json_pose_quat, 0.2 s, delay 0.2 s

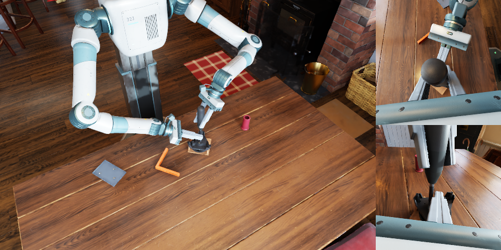R 554 75 92, 38 82 -43, 91 -43 0, 0. L 539 77 189, 5 -49 -87, -100 -9 0, 37. Base. Camera 1318 -409 1220, -58 31 -75, 49 87 -2
{"right": {"position": [0.554, 0.075, 0.092], "rotation": [0.289, -0.713, -0.452, -0.451], "gripper": 0.000}, "left": {"position": [0.539, 0.077, 0.189], "rotation": [0.171, 0.713, -0.653, 0.190], "gripper": 0.037}, "base": [0.000, 0.000, 0.000]}

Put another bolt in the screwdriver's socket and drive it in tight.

{"right": {"position": [0.554, 0.074, 0.089], "rotation": [0.289, -0.714, -0.452, -0.450]}, "left": {"position": [0.538, 0.077, 0.186], "rotation": [0.172, 0.713, -0.653, 0.189], "gripper": 0.000}}
